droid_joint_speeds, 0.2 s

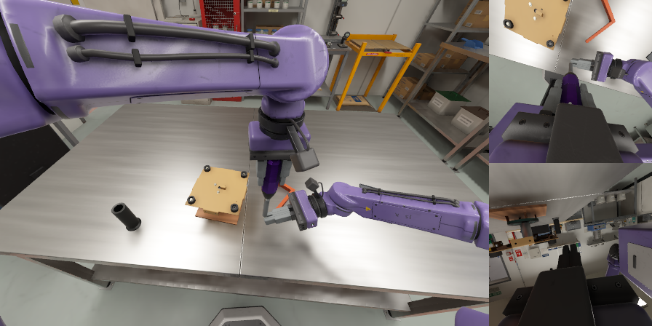R joints 113 70 45 125 9 -46 83, 374 -83 114, -9 96 -27, -100 -10 -1, 3. L joints 156 -1 60 88 8 -96 90, 372 -70 298, 0 0 -100, -1 -100 0, 34. Torso joints 625. Base. Head -3 45. Camera 132 -4 584, 71 -3 -71, -5 -100 0

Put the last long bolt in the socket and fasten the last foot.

[0.00, 0.00, 0.00, 0.00, 0.00, 0.00, 0.00, 1.00, -0.02, -0.01, 0.00, 0.01, -0.03, 0.04, -0.03, 0.75, 0.000, 0.000, 0.000, 0.00, 0.00, 0.00]
